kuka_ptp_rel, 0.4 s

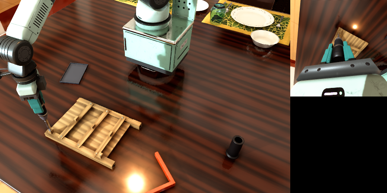R joints 25 57 26 72 -25 57 -125, 589 -147 183, 0 0 -100, -78 -63 0, 31. Camera 919 451 813, -61 -34 -71, -49 87 0

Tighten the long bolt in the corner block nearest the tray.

PTP_REL {A1 -0.01, A2 0.07, A3 -0.02, A4 -0.01, A5 -0.02, A6 -0.07, A7 0.01}
GRIP(0.0)
